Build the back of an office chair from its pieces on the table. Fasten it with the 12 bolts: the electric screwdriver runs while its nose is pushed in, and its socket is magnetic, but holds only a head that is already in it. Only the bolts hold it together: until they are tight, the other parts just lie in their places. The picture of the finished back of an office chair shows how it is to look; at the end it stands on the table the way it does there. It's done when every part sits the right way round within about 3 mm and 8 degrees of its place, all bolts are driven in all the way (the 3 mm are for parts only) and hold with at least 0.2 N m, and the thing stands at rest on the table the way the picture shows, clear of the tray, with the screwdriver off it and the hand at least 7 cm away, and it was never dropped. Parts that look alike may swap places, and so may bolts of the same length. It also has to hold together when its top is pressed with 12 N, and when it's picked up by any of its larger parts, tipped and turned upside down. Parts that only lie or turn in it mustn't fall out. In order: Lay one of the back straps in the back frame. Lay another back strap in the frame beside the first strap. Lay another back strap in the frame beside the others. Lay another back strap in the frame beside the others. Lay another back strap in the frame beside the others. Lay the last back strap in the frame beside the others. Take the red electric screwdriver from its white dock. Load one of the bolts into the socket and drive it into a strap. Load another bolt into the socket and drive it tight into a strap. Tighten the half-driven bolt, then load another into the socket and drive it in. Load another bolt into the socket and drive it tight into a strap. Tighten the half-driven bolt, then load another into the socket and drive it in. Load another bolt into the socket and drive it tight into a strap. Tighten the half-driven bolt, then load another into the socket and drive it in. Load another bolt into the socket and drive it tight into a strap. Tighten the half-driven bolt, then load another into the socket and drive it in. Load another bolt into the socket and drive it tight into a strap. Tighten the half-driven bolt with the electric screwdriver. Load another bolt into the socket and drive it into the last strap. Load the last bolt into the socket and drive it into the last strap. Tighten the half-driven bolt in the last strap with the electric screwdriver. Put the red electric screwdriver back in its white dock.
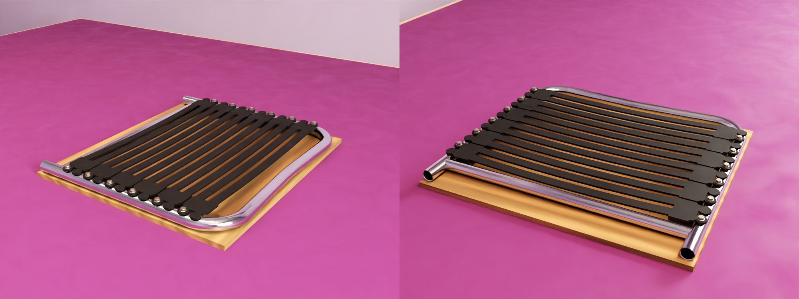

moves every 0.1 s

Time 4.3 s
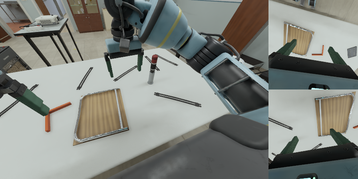C547 R492558328499600500406500465110e562536321 L432550272501600500406501465110e374531236 E479547

hold
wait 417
R502496500 L495501499500500500493
R507490501e508487499 L485502496e491496482
R516495504500506500495e522481498 L475504493500500500478e486493469
R528510506500515500500e538483497 L467505491e484493461
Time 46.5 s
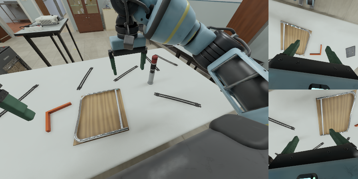C547 R497557330500600500404500472105e566532321 L425552271501600500406501465085e371530229 E479547

R536524508500522500492e547488494 L464506491500500500475e486495459
R539528510500528500500e547494492 L462505491e488494458
R539530510499531500493 L463505490500500500478
R537528510500533500500 L463504490
R536529509500534500492 L468506492500500501494
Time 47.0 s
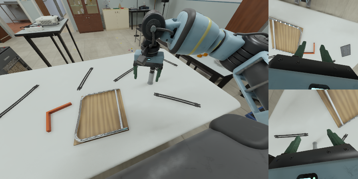C547 R517574335500600500404500526085e589533317 L404556266501600500406501466045e364531209 E479547

R534526507500534500500 L477503494
R533525506500534500493e530509489 L487502497
R532525507500535500500 L494501499e500498495
R531524507500535500493e526510487
R530522507500534500500
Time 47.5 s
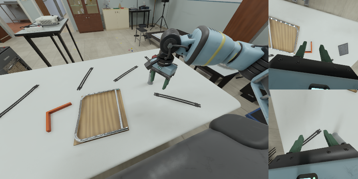C547 R535587338499600500439499579069e605538311 L399556265500600500406500466044e364532203 E479547

R532528507499534500493
R532525509500534500500
R534526508500534500492
R536528508500534500500
R537530508500533500494
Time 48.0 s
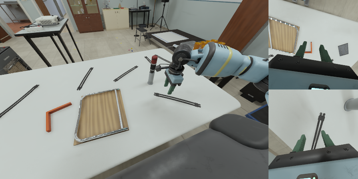C547 R553602342499600500499500600049e618545302 L399557265500600500406500465044e364532203 E479547

R536532509501530499500
R530532507501525499500
R522532505500518500500
R513528504500511500500
R505522502
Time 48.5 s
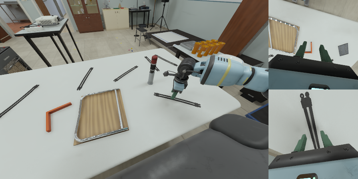C547 R566618345500600500534500594048e624549296 L399557265500600500406500465044e363532203 E479547

R501516501501501500503
R500513500
R500510500500500500495e499499502
hold
hold
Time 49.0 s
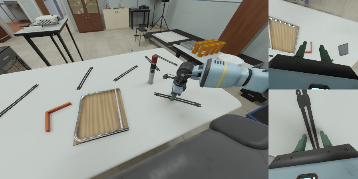C547 R566622345500600500535500594046e623549296 L400555264500600500406500465044e364531203 E479547

hold
hold
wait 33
R500500500500500500492
R500501499
R499503499
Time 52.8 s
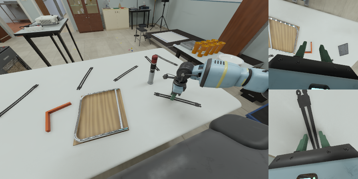C547 R566622345500600500534500594038e623549296 L400556264500600500406500465044e364531203 E479547

R499504499
R500505499
R500505499
R500504500
R500503500
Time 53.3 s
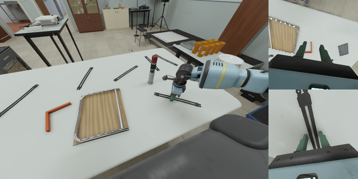C547 R566624345500600500534500594039e623550297 L400556264500600500406500465044e364531203 E479547

R500500500
hold
hold
hold
hold
hold
R500500500500500500485
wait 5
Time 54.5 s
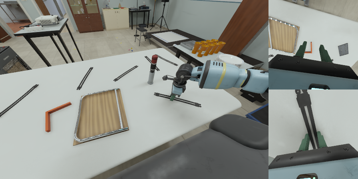C547 R566624344500600500534500594027e623550296 L400556264500600500406500465044e364531203 E479547

R500500501500500501494
hold
R500500500500500500500
hold
hold
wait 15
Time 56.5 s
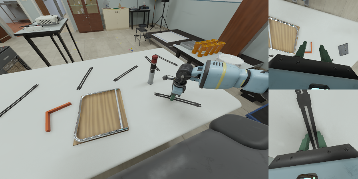C547 R566624345499600500535500594027e623550296 L400556264500600500406500465044e364531203 E479547

R500498500 L502501501499499500500
R500488500 L511503506496495498500
R500476501 L521506511491490496500e505492525
R500464501500499502500 L531509516485484492500
R499456500501498504500 L537510517481479489500e510494539
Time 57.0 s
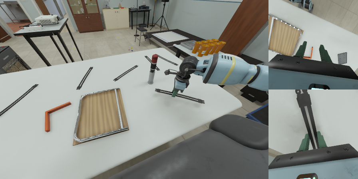C547 R566612345497600501534500594027e625547295 L410558269510598484414501449044e366528213 E479547

R497451500503496509500 L538510517480476486500
R495451500504494514500 L536509517481475484500
R491451498504492518500 L535508516483475482500
R484452496505490521500 L535506517484475480500
R471461491505490523500 L534505517487475479500
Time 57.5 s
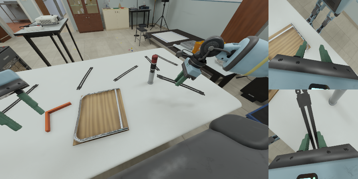C547 R560586343467594507520500598027e632543286 L429562278551579467446500416044e370532227 E479547

R460471487504489524500 L533505518489475478504e498516498
R453479483503488525500 L532505520491474476500
R450485481502488527500 L531504521493475475497
R449488479500488528500 L532506522495475475500
R450485479499488528500 L533503524498474475500
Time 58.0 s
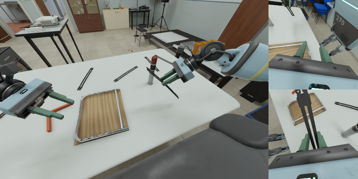C547 R534578335426568499498500600027e633544285 L447567290590543491490499400045e368546225 E479547

R450486478498488527500 L533504525501474475500e497541486
R450486478497488527500e489513515 L534504527503475475500e502553489
R451485478496489526500 L537505529505476476500e511560495
R453483480496490525500 L538502529506478479500e519558501
R453487478494490523500 L540505525504485486500e523548513
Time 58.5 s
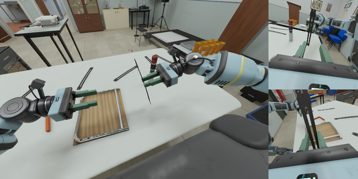C547 R508568323406526478477500597027e627549293 L467568305595503532532498405045e372571222 E479547

R454487479494491520500 L537502520503493494500
R459487481495492516500 L529499513
R464489483496494513500 L520500507
R473492487497496509500 L509500503
R483495491498498505500
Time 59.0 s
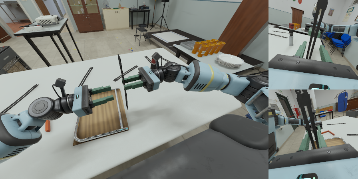C547 R489562314406501466466500594027e613561303 L478568310594500535535499406045e379577231 E479547

R493498496
R498499499
hold
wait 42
L503500501500500500495
L512500504
